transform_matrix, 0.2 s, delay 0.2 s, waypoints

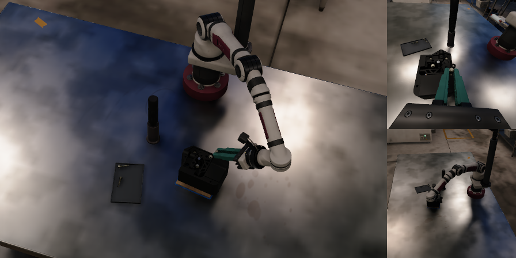R 375 143 126, -26 -76 -60, -95 32 1, 11. Camera 1371 277 1568, -59 -13 -80, -29 96 5
matrix: -0.182 -0.948 -0.263 0.375 -0.568 0.319 -0.759 0.143 0.803 0.011 -0.596 0.126; gripper: 0.011

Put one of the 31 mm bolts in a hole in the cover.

matrix: -0.184 -0.946 -0.266 0.375 -0.570 0.323 -0.755 0.143 0.801 0.013 -0.599 0.124; gripper: 0.000
